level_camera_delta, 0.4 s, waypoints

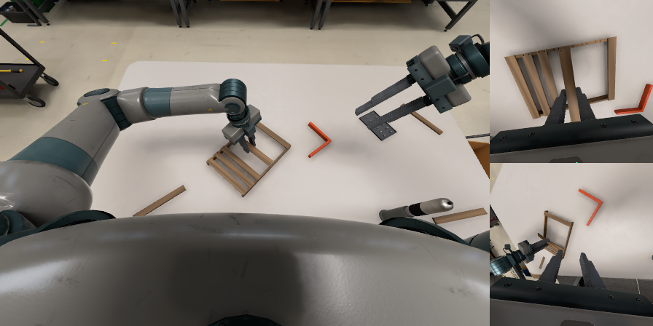R 332 390 316, -51 86 1, 73 44 -53, 44. L 17 605 349, 19 98 -1, 70 -13 71, 24. Base. Camera 703, 0 91 42, 100 0 0

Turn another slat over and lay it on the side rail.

R571520498498499447500 L485551499501496522498 B500500500
